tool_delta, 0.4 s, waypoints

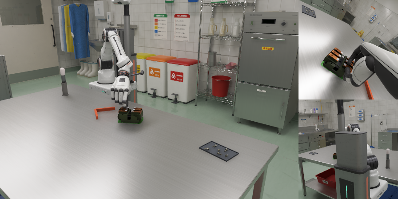R -144 535 1395, 0 98 -18, -7 -18 -98, 3, tips 24 48 155, 25 83 158, 9 62 99, -14 58 89, -30 57 80. Base. Camera 598, 0 33 95, 100 1 0

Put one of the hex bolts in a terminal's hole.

R500502492500500500499t500502500i500501499m499500505r500500504l500500503 B500500500
